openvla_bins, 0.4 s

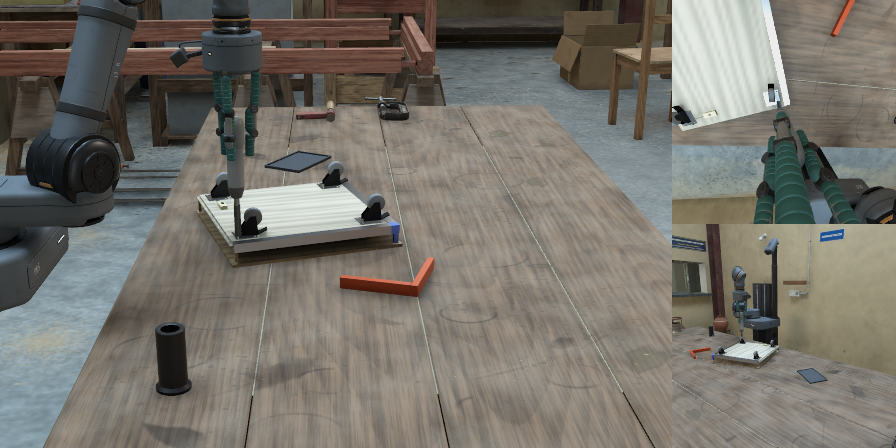R -173 -129 1727, 0 95 30, 75 20 -63, 34. Base. Camera 649, -1 -94 -33

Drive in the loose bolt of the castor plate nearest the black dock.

127 128 127 129 110 122 38 128 128 128
